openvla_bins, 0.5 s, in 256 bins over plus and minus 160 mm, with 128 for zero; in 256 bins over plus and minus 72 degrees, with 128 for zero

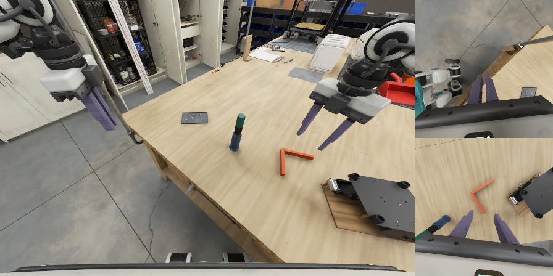R 328 1 434, 1 67 75, 52 63 -57, 62. L -289 -41 410, 0 67 74, -18 -73 66, 10. Base. Head 0 48. Camera 510, 0 -67 -74

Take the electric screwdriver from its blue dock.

56 85 137 128 130 130 123 128 128 128 128 128 128 19 128 128 128 128 128
